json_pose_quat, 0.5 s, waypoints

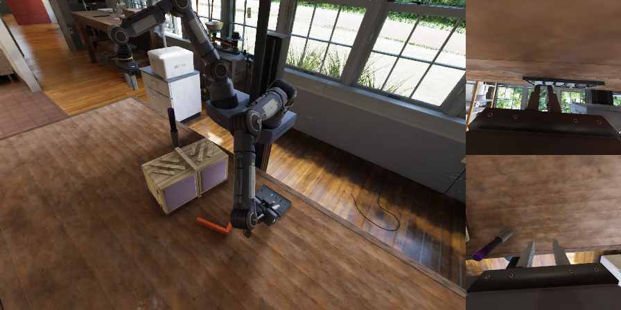R 452 -399 291, 0 0 -100, 0 -100 0, 36. L 388 431 27, -86 9 -51, -10 -99 0, 13. Base. Camera 900 605 725, -59 -47 -65, -65 76 5
{"right": {"position": [0.452, -0.399, 0.291], "rotation": [0.002, -1.000, -0.001, 0.001], "gripper": 0.036}, "left": {"position": [0.388, 0.431, 0.027], "rotation": [0.026, -0.867, 0.045, 0.496], "gripper": 0.013}, "base": [0.000, 0.000, 0.000]}

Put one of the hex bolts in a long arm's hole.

{"left": {"position": [0.381, 0.432, 0.017], "rotation": [0.025, -0.867, 0.046, 0.496]}}
